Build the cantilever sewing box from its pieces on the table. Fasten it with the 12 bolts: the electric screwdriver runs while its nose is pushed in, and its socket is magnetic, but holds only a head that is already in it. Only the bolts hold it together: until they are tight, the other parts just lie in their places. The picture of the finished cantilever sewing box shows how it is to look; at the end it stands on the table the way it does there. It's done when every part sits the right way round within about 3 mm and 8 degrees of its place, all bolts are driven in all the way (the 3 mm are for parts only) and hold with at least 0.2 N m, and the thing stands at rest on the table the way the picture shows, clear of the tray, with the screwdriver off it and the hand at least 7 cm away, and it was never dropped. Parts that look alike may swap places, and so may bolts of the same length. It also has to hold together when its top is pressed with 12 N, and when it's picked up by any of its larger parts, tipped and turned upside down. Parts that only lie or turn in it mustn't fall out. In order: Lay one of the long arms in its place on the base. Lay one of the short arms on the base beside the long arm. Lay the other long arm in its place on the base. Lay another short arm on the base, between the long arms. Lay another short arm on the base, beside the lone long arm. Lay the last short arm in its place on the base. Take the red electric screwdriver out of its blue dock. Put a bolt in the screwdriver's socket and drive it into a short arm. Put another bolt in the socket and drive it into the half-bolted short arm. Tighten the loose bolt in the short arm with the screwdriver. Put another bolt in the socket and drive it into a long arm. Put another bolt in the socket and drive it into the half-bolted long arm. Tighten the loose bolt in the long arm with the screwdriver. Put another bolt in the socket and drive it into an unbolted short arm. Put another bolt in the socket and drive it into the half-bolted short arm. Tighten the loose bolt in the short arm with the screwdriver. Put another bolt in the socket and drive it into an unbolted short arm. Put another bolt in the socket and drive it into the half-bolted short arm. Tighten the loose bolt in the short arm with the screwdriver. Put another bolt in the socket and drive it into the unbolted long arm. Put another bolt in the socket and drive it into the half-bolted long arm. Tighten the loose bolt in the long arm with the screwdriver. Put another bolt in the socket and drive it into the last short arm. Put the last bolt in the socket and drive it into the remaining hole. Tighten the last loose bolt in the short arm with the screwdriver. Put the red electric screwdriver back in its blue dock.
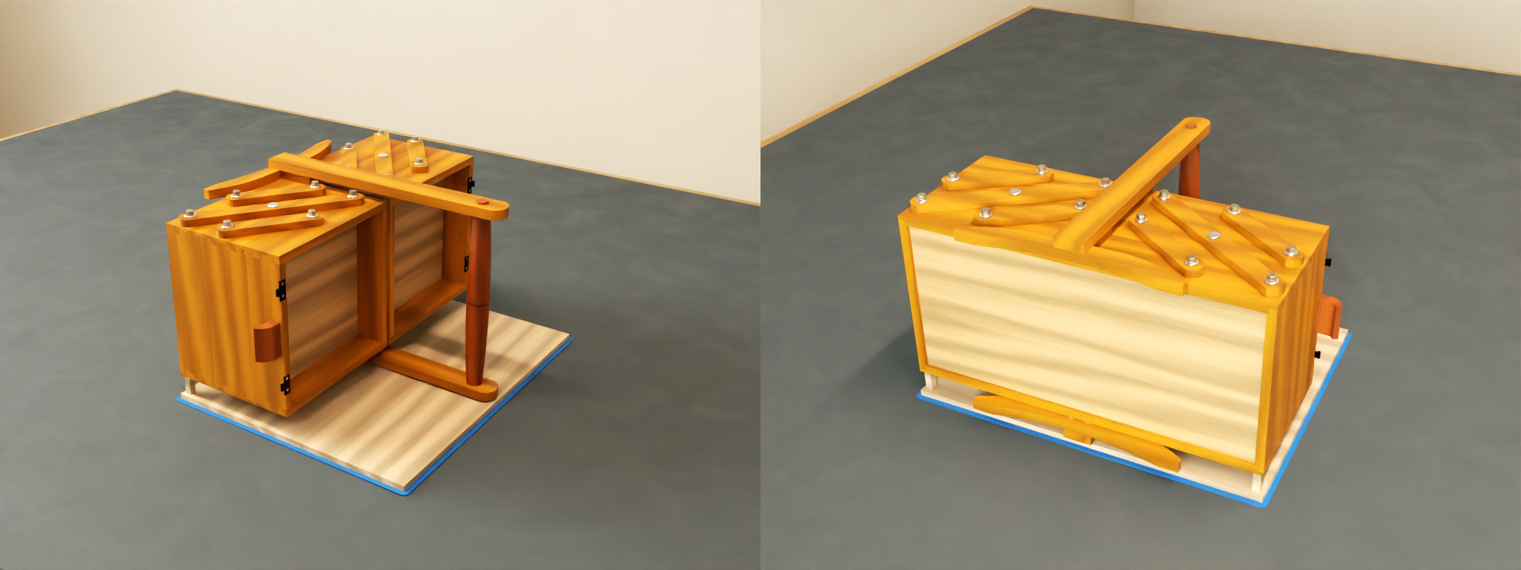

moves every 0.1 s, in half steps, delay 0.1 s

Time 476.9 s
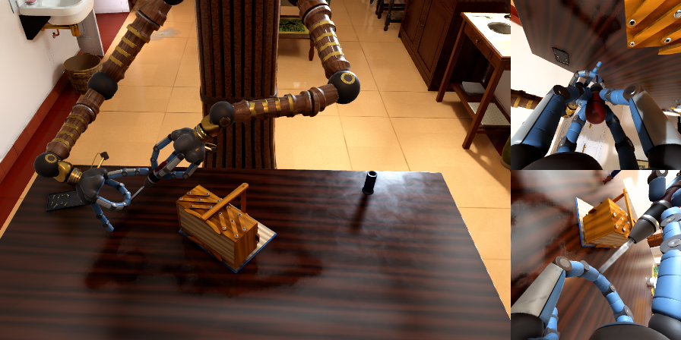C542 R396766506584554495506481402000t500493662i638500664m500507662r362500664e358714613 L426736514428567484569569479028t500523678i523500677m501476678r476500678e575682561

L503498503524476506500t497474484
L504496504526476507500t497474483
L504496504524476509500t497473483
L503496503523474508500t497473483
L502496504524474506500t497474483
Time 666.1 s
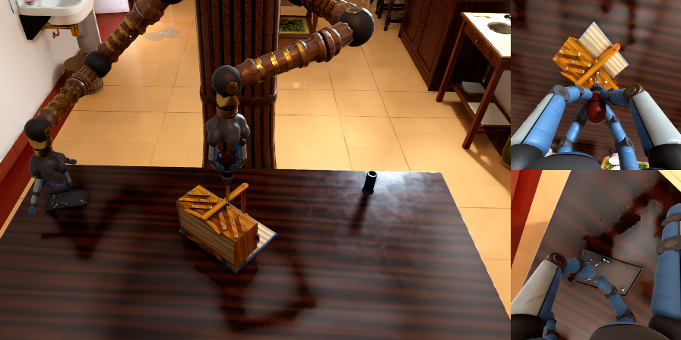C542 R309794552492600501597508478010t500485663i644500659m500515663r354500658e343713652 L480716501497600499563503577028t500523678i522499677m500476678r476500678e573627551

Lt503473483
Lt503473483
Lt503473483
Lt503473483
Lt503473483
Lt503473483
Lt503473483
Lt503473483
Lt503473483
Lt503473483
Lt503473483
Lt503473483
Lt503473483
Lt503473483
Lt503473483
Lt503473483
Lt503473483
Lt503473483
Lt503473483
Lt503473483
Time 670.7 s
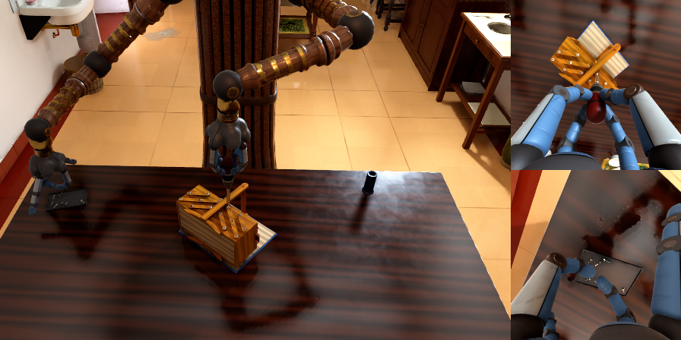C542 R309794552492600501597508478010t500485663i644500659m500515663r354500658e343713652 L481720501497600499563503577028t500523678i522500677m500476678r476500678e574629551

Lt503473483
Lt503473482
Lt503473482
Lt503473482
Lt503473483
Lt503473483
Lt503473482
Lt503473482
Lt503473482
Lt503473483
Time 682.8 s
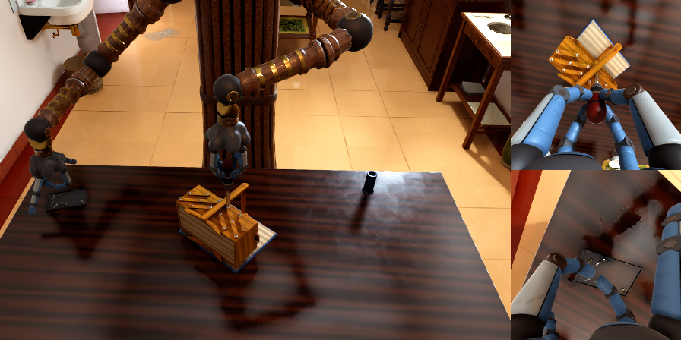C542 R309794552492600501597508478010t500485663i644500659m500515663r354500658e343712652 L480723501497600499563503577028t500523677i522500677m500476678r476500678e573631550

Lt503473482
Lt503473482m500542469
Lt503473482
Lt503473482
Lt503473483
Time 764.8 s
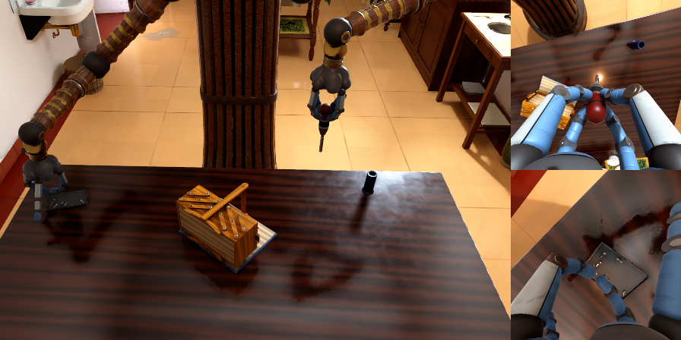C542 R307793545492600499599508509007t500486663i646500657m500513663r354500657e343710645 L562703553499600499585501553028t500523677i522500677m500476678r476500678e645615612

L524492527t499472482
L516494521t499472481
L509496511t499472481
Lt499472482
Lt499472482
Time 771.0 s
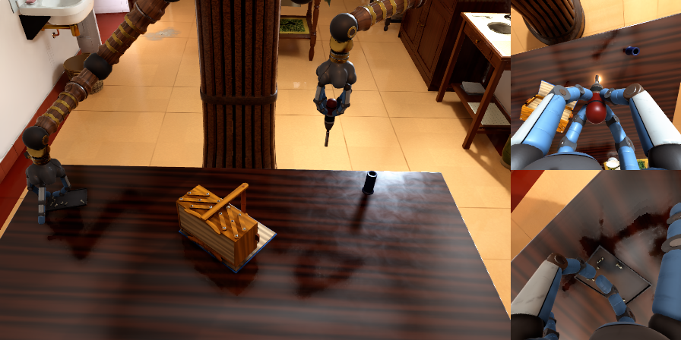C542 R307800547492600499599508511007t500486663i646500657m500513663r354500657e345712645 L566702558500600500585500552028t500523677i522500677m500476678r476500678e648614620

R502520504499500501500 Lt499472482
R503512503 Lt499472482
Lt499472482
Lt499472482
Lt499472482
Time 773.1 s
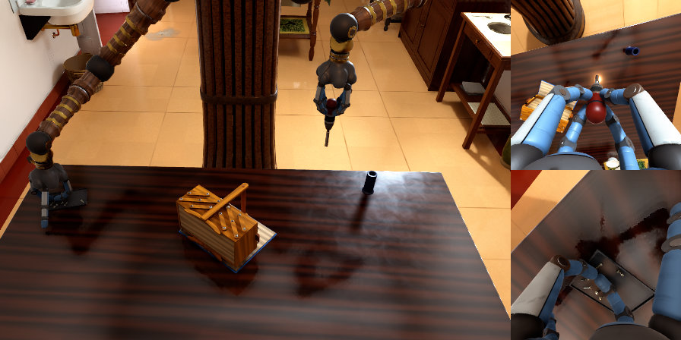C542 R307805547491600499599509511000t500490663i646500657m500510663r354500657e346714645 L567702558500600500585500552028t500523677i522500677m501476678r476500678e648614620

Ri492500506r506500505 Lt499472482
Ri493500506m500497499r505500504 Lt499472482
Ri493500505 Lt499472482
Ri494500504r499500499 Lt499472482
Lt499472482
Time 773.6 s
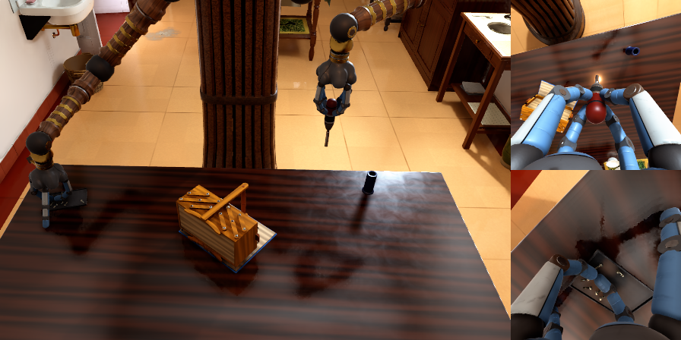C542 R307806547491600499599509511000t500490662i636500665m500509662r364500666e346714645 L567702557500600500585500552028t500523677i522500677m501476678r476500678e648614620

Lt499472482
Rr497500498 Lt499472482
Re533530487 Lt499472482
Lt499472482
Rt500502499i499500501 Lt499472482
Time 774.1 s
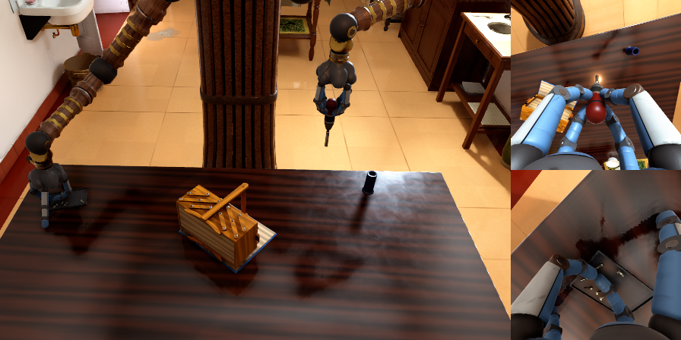C542 R307806547492600499599508511000t500489662i633500667m500509662r363500665e349716644 L566702558500600500585500553028t500523677i522500677m501476678r476500678e648614620

Lt499472482i465500476
Lt499472482
Lt499472482
Rm500497498 Lt499472482m499542469r540500471
Lt499472482
Lt499472482
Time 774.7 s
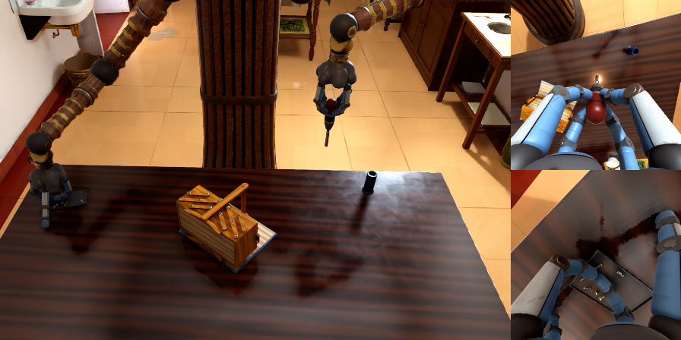C542 R307805547491600499599509511000t500490662i633500668m500509663r362500665e351718644 L567702558500600500585500552028t500523677i522500677m500476678r476500678e648614620

Lt499472482
Lt499472482
Lt499472482
R503498503 Lt499472482
R507496507500500497500 Lt499472482
R513494509500500494500 Lt499472482
R515496511501500490500 Lt499472482
R515500511501500487500 Lt499472482
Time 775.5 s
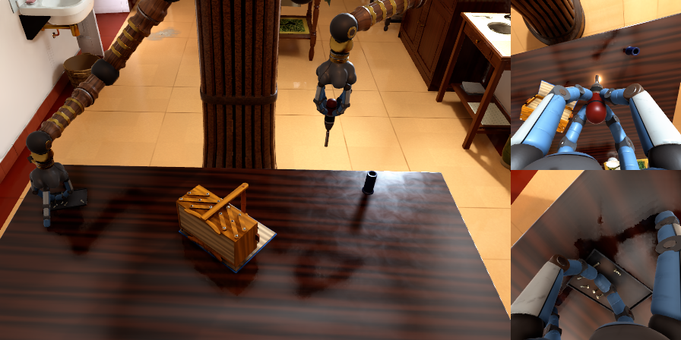C542 R309805548493600499599507511000t500489663i632500668m500509663r362500665e351718645 L566702557500600500585500552028t500523677i522500677m500476678r476500678e648614620

R510502507501500490500 Lt498472482
R506504505t500501500m500498499 Lt498472482
R503502503500500497500t500501500m500499500 Lt498472482i465501476
Rt500499500m500501500 Lt498472482
Rt500498500m500502500 Lt498472482
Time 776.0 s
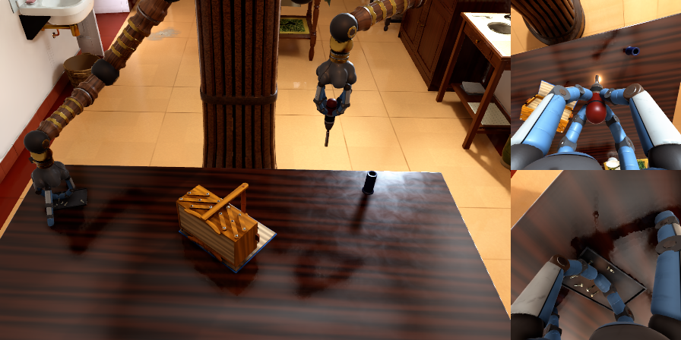C542 R311805550500600500599500512000t500490663i632499668m500509663r362500665e351718644 L567702557500600500585500552028t500523677i522500677m500476678r476500678e648614620

Rt500497500m500503500 Lt498472482
Rt500496500m500504500 Lt498472482
Rt500496500i504501497m500505500r497500498 Lt498472482
Ri507501495r495500496 Lt498472482
Ri511501492m500503500r494500495 Lt498472482
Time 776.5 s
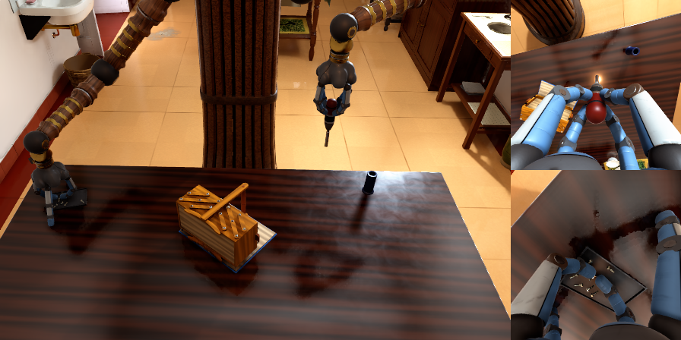C542 R311806549500600501599500512008t500485663i633500668m500513662r361500664e351718644 L567702557500600500585500552028t500523677i522500677m500476678r476500678e648614620

Rt500499501i510500492 Lt498472482
Rt500498501r496500496 Lt498472482
Lt498472482
R500498500i504500497r498500498 Lt498472482
R503496494r495500496 Lt498472482
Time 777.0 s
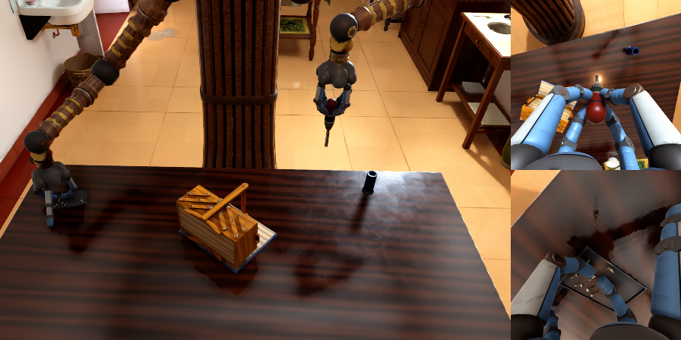C542 R311806549500600500599500512013t500484663i643500661m500516662r357500660e351718644 L567702558500600500585500552028t500523677i522500677m500476678r476500678e648614620

R502496489i503500497 Lt498472482
R502498489t500501500i501500499r497500498 Lt498472482
R502500491 Lt498472482
Lt498472482
R500498500 Lt498472482
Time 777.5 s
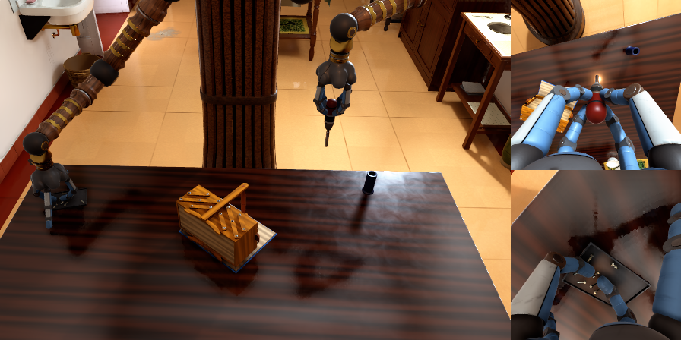C542 R312806547501600500599499511013t500484663i646500657m500516662r354500657e351717642 L566702557500600500585500552028t500523677i522500677m500476678r476500678e648614620

Lt498472482
Lt498472482
Lt498472482
Lt498472482
Lt498472482
Lt498472482
Lt498472482
Lt498472482
Lt498472482
Lt498472482
Lt498472482
Lt498472482
Lt498472482
Lt498472482
Lt498472482
Lt498472482
Lt498472482
Lt498472482
Lt498472482
Lt498472482
Lt498472482
Lt498472482
Lt498472482
R500500500 Lt498472482
R500502497 Lt498472482
R501502496 Lt498472482
R501502499m500500501 Lt498472482
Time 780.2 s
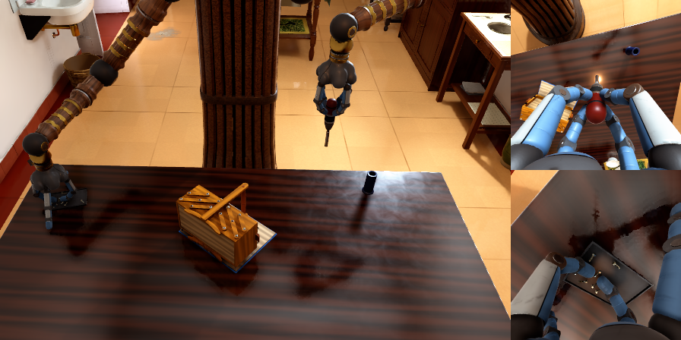C542 R312806546500600500599500512012t500484662i646500657m500516662r355500659e350717641 L567702558500600500585500552028t500523677i522500677m500476678r476500678e648614620

Rt500499501 Lt498472482
Rt500498501 Lt498472482
Rt500504501m499496501 Lt498472482
Lt498472482
R500504503t500504500m500495500 Lt498472482
Rt500505500m500495500 Lt498472482
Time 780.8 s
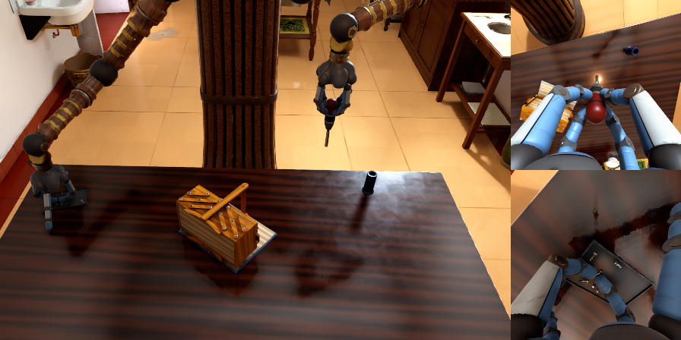C542 R312806546500600500599500511004t500488662i646500657m500512663r355500659e350717641 L567702558500600500585500552028t500523677i522500677m500476678r476500678e648614620

Rm500496501 Lt498472482
Rt500504501m500496501 Lt498472482
Rt500500499i498500501m500498499r500500499 Lt498472482
Rt500501499i493500506m500498498r502500502 Lt498472482
Ri493500506r504500503 Lt498472482
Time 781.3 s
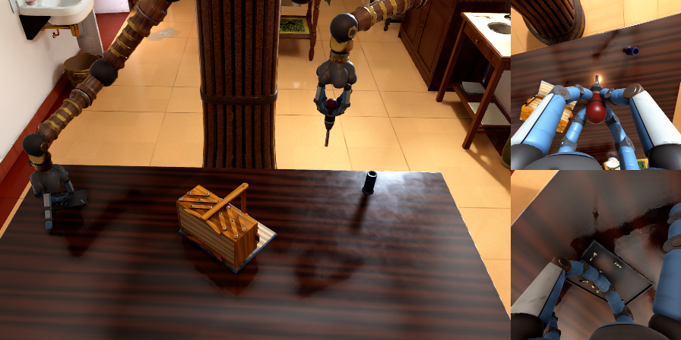C542 R312806546500600500599500512000t500492662i644500658m500507662r357500660e350717641 L567702558500600500585500553028t500523677i522500677m500476678r476500678e648614620

R500502503i494500505r502500502e526522489 Lt498472482
Ri492500506r502500501 Lt498472482
Lt498472482
Ri495500504r499500499 Lt498472482
Lt498472482
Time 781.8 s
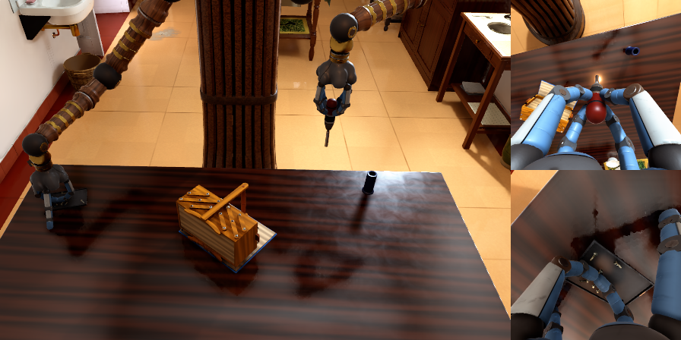C542 R312806546501600500599500512000t500492662i636500666m500508662r364500666e354720640 L567702557500600500585500552028t500523677i522500677m500476678r476500678e648614620

Lt498472482
Ri498500501 Lt498472482
Lt498472482
Lt498472482
Ri496500503 Lt498472482
Lt498472482
Lt498472482
Ri497500502 Lt498472482
Lt498472482
Lt498472482
Lt498472482r541500470
Ri496500502 Lt498472482i465500477
Lt498472482
Lt498472482
Lt498472482
Lt498472482
Lt498472482
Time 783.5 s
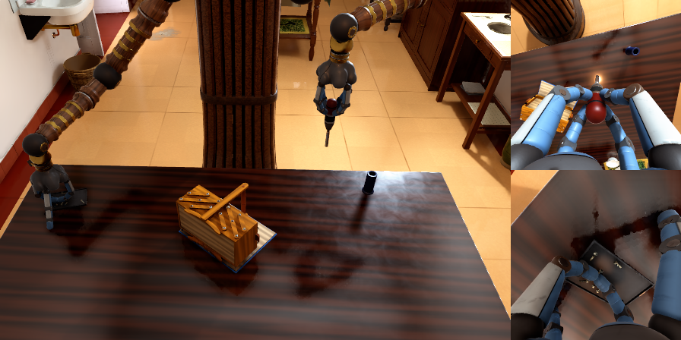C542 R312806546500600500599500512000t500492662i634500666m500508662r364500666e354720640 L567702558500600500585500552028t500523677i522500677m500476678r476500678e648614620

Lt498472482
Lt498472482
Lt498472482
Lt498472482
Lt498472482
Lt498472482
Lt498472482
Lt498472482
Lt498472482
Lt498472482
R500496503t500505497i498500502m500492495 L492498500t498472482
R501484501t500511491i496500503m500483486r499500499 L477502495500500503500t498472482e492502476
R507470498499504499500t500516485i494500504m500475476r501500500 L459506489500500506500t498472482
R521460489500510494500i492500505m500476477r502500501 L444508484498498509500t498472482
R539458482501518487500t500514488i492500505m500479481 L431512480496498510500t498472482
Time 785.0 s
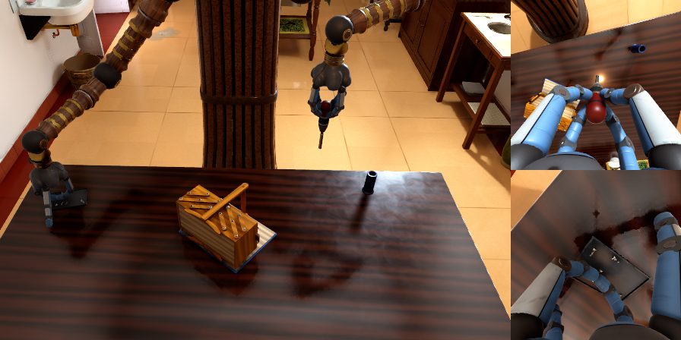C542 R313801545501600499600499509000t500493662i629500670m500507662r369500669e354719641 L560703555497600500585503553028t500523677i522500677m500476678r476500678e647615616

R558460472501526482500t500511490m500482485 L421516476496496513500t498472482e474530437
R572462466502532477500t500509493i498500501m500486489r494500496e509502467 L413518474496496516500t498472482
R579464462505538474500t500506495i503500498m500489492r492500495 L411518475496496516500t498472482e468540440
R578464463507542471500t500504497i506500496m500493495r491500494 L408518475495496517500t498472482i465501476
R575462463509544467500t500502498i508500495m500496497r493500495 L410514474494496519500t498472482e467544448
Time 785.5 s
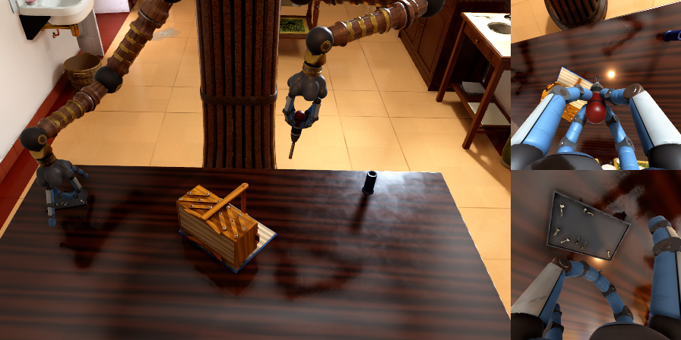C542 R331791536520598499596480479000t500493662i625500672m500507662r367500669e356721635 L536709548485599497582514556028t500523677i522500677m500476678r476500678e640624599

R574464465511544467500i508500495r494500495 L411514475495496520500t498472482
R572466466514542467500i508500495 L411516475495496520500t498472482i465500476
R572466466517542467500r496500497 L411516475494494521500t498472482e467554459
R571466468518540465500i504500497r500501500e511486459 L411518475495494523500t498472482
R571466468520538467500r501500501 L411516475495496523500t498472482
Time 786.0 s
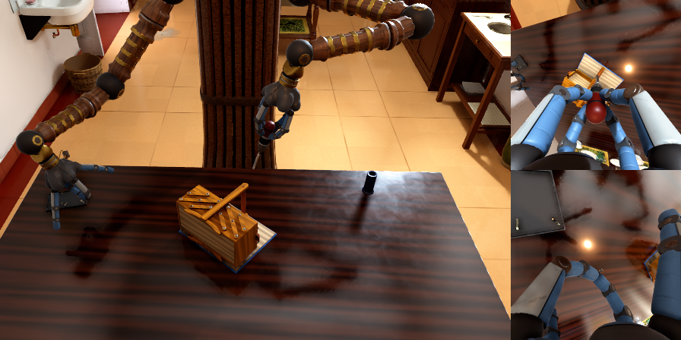C542 R352782526548588497569461439000t500493662i636500666m500507662r359500662e360722625 L510714539468594492575531558028t500523677i522500677m501476678r476500678e630637586

R569464466521538468500r501500500 L411516475495496523500t498472482
R577470467526536466500t500503498r499500499 L414520475495494523500t498472482
R579464464527534465500r499500499 L414518472495494523500t498472482
R579464464527530468500r501500501 L414518472495496523500t498472482e454560473
R575464466526526472500 L413516474497496521500t498472482
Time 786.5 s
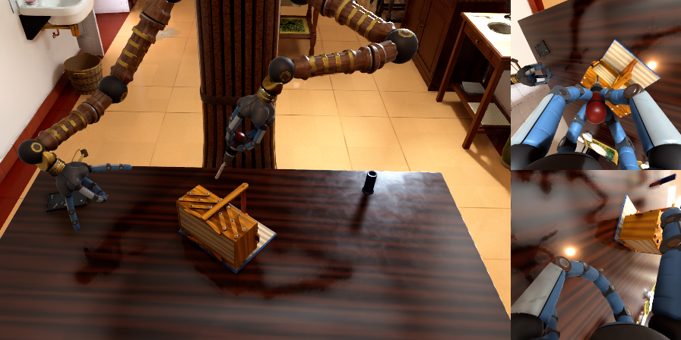C542 R374772516571570496531464412000t500493662i638500664m500507662r360500663e365720615 L485720531450586488565546560028t500523677i522500677m501476678r476500678e619653576

R568466468523522475500 L413516476497496521500t498472482
R561472472519518479500 L411516475495494520500t498472482e445560479
R553482478515514484500 L413516474495494520500t498472482r540499471
R546494485509510487500 L411516475495496520500t498472482e440552483
R539504493505506491500 L414518475496496519500t498472482
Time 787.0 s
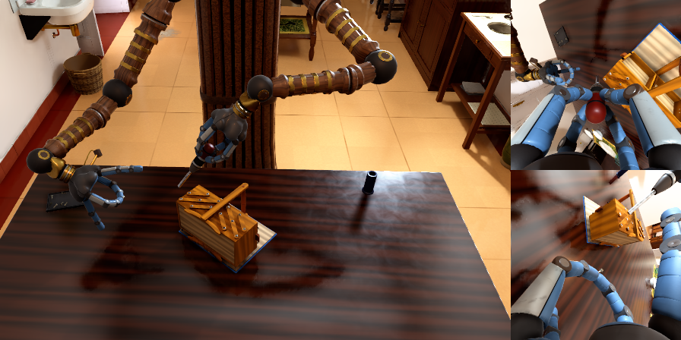C542 R391765507582556495509479403000t500493662i638500664m500507662r362500664e371720609 L459725523437576484554558562028t500523677i522500677m501476678r476500678e604668569

R530508497 L421516476496496516500t498472482
R518508501 L430514479498498514500t498472482e444536487
L441510481498498511500t498472482
R504498504500500500500 L450506486498498509500t498472482
R503496503 L459502492496498507500t498472482
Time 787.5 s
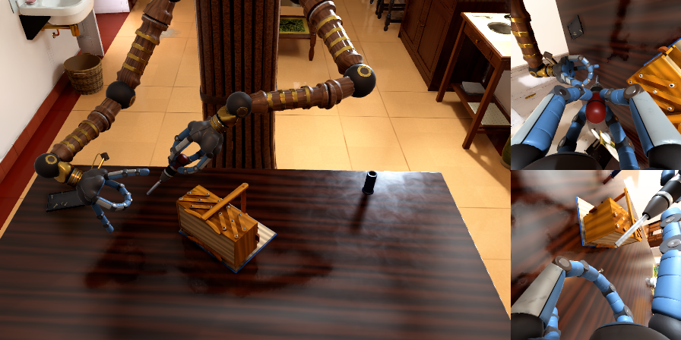C542 R396767506584554495506481402000t500493662i638500664m500507662r362500664e374721608 L438730517429568483546564562028t500523677i522500677m501476678r476500678e588678565

L469500496497498506500t498472482
L481498496t498472482
L490496499t498472482
L499496501t498472482r540500471
Lt498472482
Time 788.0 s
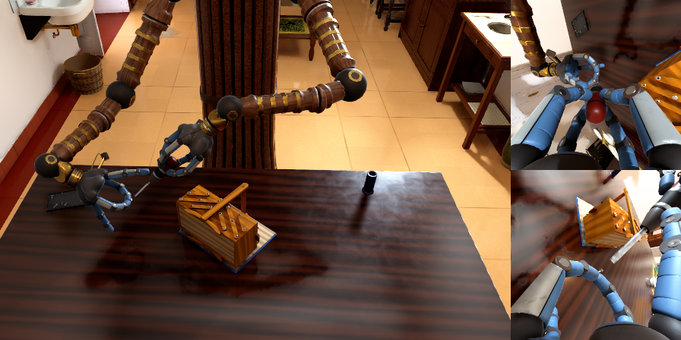C542 R396767506584554495506481402000t500493662i638500664m500507662r362500664e374721608 L431731515427566481543565562028t500523677i522500677m501476678r476500678e581682563

Lt498472482
L503496503t498472482
Lt498472482
Lt498472482
Lt498472482
Lt498472482
Lt498472482
Lt498472482
Lt498472482
Lt498472482
Lt498472482
Lt498472482
Lt498472482
Lt498472482
Lt498472482
Lt498472482
Lt498472482
Lt498472482
Lt498472482
Lt498472482
Lt498472482
Lt498472482
Lt498472482
Lt498472482
Lt498472482
Lt498472482
Lt498472482
Lt498472482
Lt498472482
Lt498472482
Lt498472482
Lt498472482
Lt498472482
Lt498472482i465500475
Lt498472482
L500498503t498472482e496496496
L496502504t498472482
L490506505t498472482
L487508505500500503500t498472482
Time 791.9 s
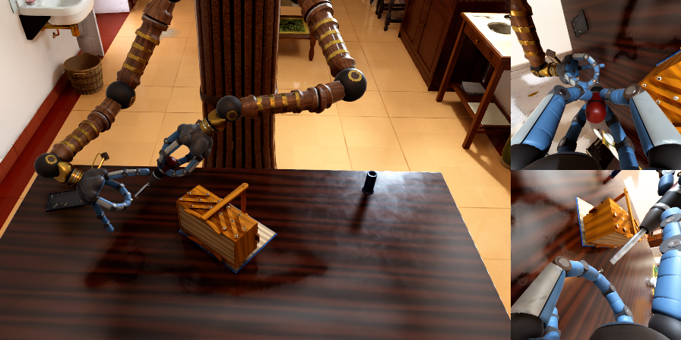C542 R396767506584554495506481402000t500493662i638500664m500507662r362500664e374721608 L430732515427566481543566562028t500523677i522500677m501476678r476500678e580682563

L490506505t498472482
L494504503499500501500t498472482
R502496504 L496502502t498472482
Lt498472482
Lt498472482
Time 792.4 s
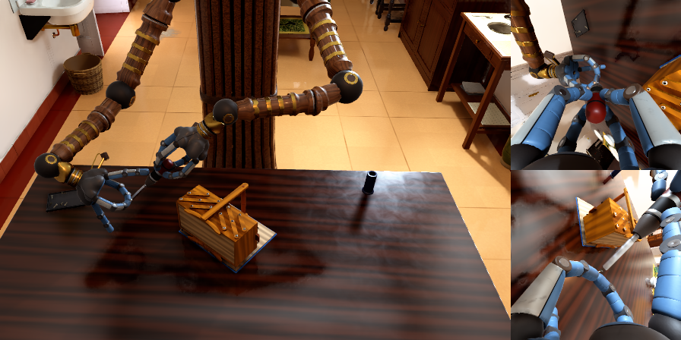C542 R396767506584554495506481402000t500493662i638500664m500507662r362500664e374721608 L427734515427565481543566562028t500523677i522500677m501476678r476500678e578684563

Lt498472482
Lt498472482
Lt498472482
Lt498472482
Lt498472482
Lt498472482
Lt498472482i464500475
Lt498472482
Lt498472482
Lt498472482
Lt498472482
Lt498472482
Lt498472483
Lt498472483
Lt498472483
Lt498472482
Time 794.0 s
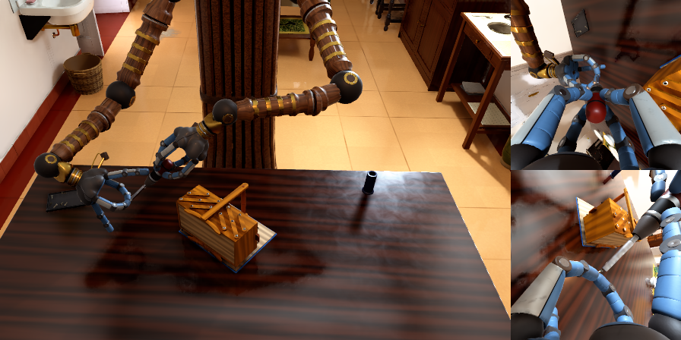C542 R396767507584554495506481402000t500493662i638500664m500507662r362500664e374722608 L427734515427565481543566562028t500523678i522500677m500476678r476500678e578684563

Lt498472482
Lt498472482r540499472
Lt498472482
Lt498472482
Lt498472482
Lt498472482
Lt498472482
Lt498472482
Lt498472482
Lt498472482
Lt498472482
Lt498472482
Lt498472482
Lt498472482
Lt498472482
Lt498472482
Lt498472482
Lt498472482
Lt498472482
Lt498472482
Lt498472482
Lt498472482
Lt498472482
Lt498472482
Lt498472482
Lt498472482
L504498504t498472482
L506500505t498472482
Lt498472482
Lt498472482
Lt498472482
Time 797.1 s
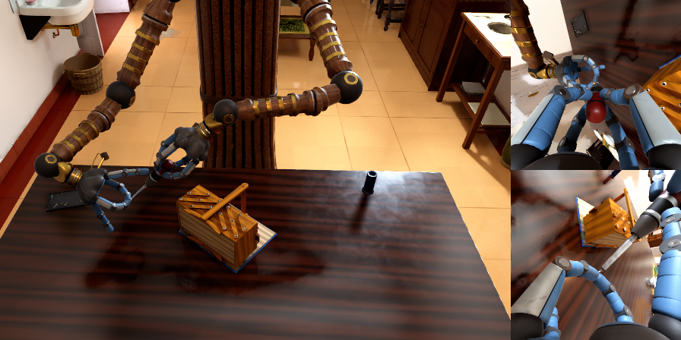C542 R396767507584554495506481402000t500493662i638500664m500507662r362500664e374722608 L428735516427565481543566562028t500523678i522500677m500476678r476500678e578684563

Lt498472482
Lt498472482
Lt498472482
Lt498472482
Lt498472482
Lt498472482
Lt498472482
Lt498472482
Lt498472482
Lt498472482
Lt498472482
Lt498472482
Lt498472482
Lt498472482
Lt498472482
Lt498472482
Lt498472482
Lt498472482
Lt498472482
Lt498472482
Lt498472482
Lt498472482
Lt498472482
Lt498472481
L501498501t498472481
L499500501t498472482
L497502503t498472482
L499500501t498472482
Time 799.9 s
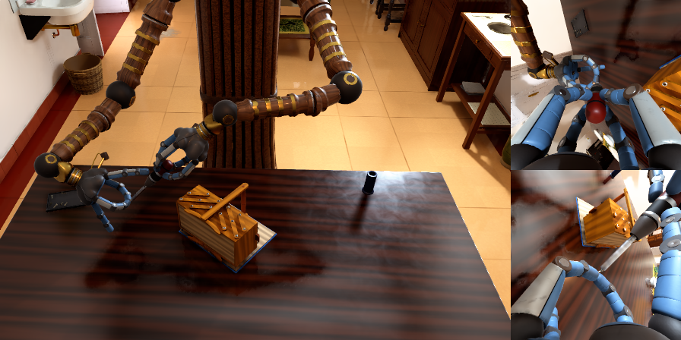C542 R396767507584554495506481402000t500493662i638500664m500507662r362500664e374722608 L427735515427565481543566562028t500523677i522500677m500476678r476500678e577684563

L500498503497504500500t498472482
L500498503486512498500t498472482e494478489
L501498501477520495500t498472482
Rm502496498 L503498503476526494500t498472482
L503498503476526494500t498472482
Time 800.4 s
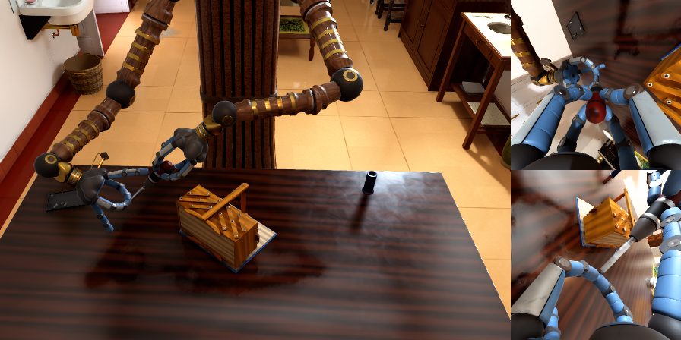C542 R396767507584554495506481402000t500493662i638500664m499507662r362500664e374721608 L427736515426565482551571549028t500523677i522500677m500476678r476500678e577681562

L501496501474524493500t498472482
Rt500503497 L503496500474524493500t498472482
L501496501476526494500t498472482
L503496500476526494500t498472482
L503496500476524494500t498472482
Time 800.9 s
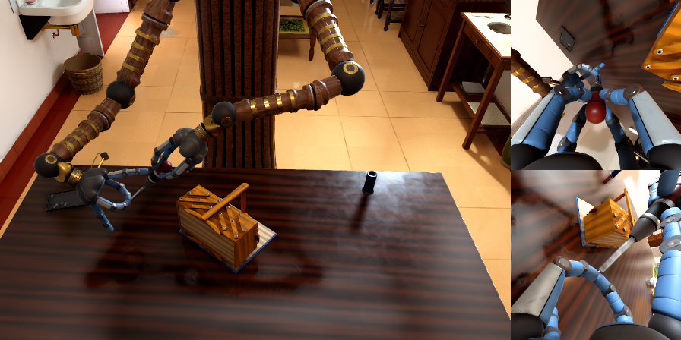C542 R396767507584554495506481402000t500493663i638500664m500506663r362500664e374721608 L427736515427566484564575516028t500523677i522500677m501476678r476500678e576673558

L501496501476524494500t498472482
L503498503474524493500t498472482e490470488
L501496501473524494500t498472482i464499474
L500496503474526495500t498472482
L501496501476526494500t498472482
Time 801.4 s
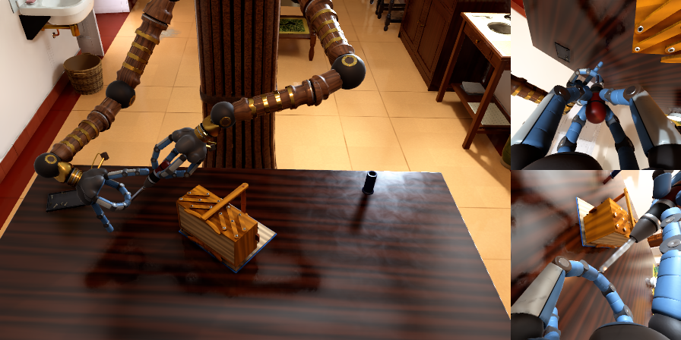C542 R396767507584554495506481402000t500493663i638500664m500506663r362500664e374721608 L426736514427567485569570482028t500523677i522499677m500476678r476500678e575665555

L501496501474524493500t498472482
Rt500504497m500496497 L501496501474524493500t498472482e485472489
Rm500497497 L501496501476524494500t498472482
L501496501477522495500t498472482
Lt498472482i464500475
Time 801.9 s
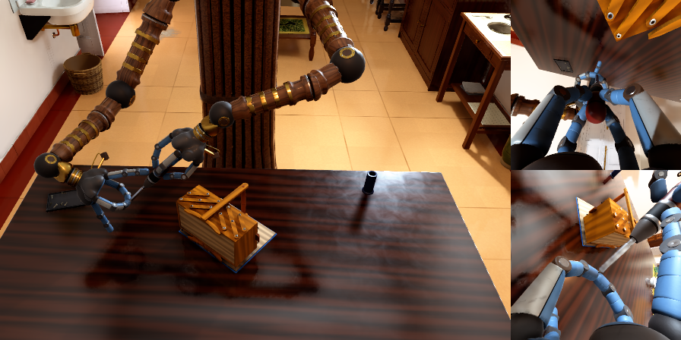C542 R396767507584554495506481402000t500493663i638500664m500507663r362500664e374721608 L426735514429569486565558451028t500523677i522499677m500476678r476500678e573658553

Rt500503497 Lt498472482
L502496504500500500500t498472482
Lt498472482
L503498503t498472482
L503498503t498472482
Lt498472482
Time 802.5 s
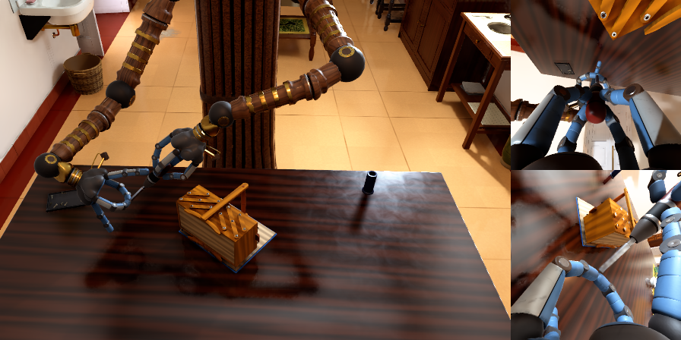C542 R396767507584554495506481402000t500493662i638500664m500507662r362500664e374721608 L426736514429569487564556447028t500523677i522500677m500476678r476500678e573657552

Lt498472482
Lt498472482
Lt498472482
Lt498472482
Lt498472482
Lt498472482
Lt498472482
Lt498472482
Lt498472482
L503496503500498500500t498472482
L503498503507492501500t498472482
L502498504517482505500t498472482
L502498504523476508500t498472482e502520504
L502498504523476508500t498472482
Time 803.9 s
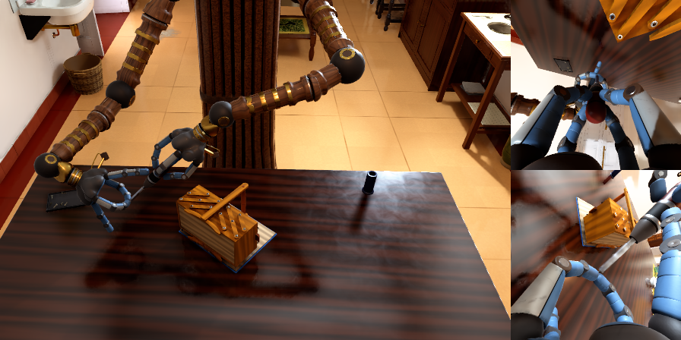C542 R396767507584554495506481402000t500493662i638500664m500507662r362500664e374721608 L426736514428568486567562458028t500523677i522500677m500476678r476500678e573659553

L502498504523476508500t498472482
L503498506526474507500t498472482
Rm501496497 L503500506526474507500t498472482
Rt500504497m501495497 L502498504523476508500t498472482
Ri499500501m501494496r501500500 L502498504517482505500t498472482e497514503
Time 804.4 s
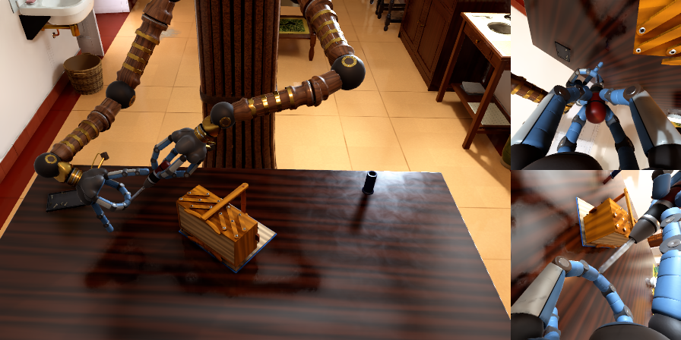C542 R396767507584554495506481402000t500493662i638500664m500507662r362500664e374721608 L426736514427567485568572491028t500523677i522500677m500476678r476500678e575666555

R503498503m501495496 L502498504513488504500t498472482
Rt500501499m500498499 Lt498472482
Rt500499500i500500499m500501500r499500499 Lt498472482
Ri501500499m500502500r499500500 Lt498472482
Rt500498500m500503500 Lt498473482m499543469
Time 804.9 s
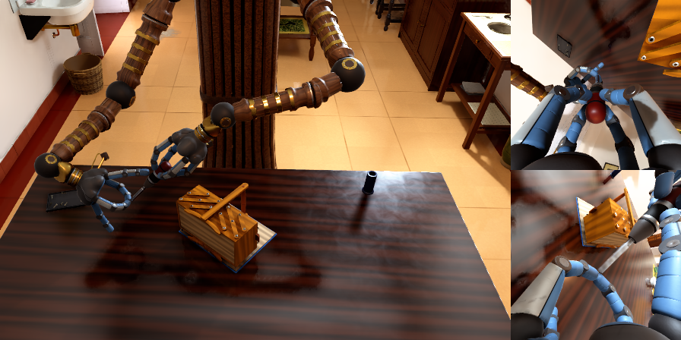C542 R396767507584554495506481402000t500492663i636500665m499508663r363500664e374721608 L426736514427567485567574502028t500523677i522500677m500476678r476500678e575668556

Rt500497500m500503500 Lt498473482
Rt500494500i501500500m500506500r499500500 Lt498473482
Ri504500497r496500497 Lt498472482
Ri505500496r495500495 L503496503t498472483
Ri505500495r495500496 Lt498473483
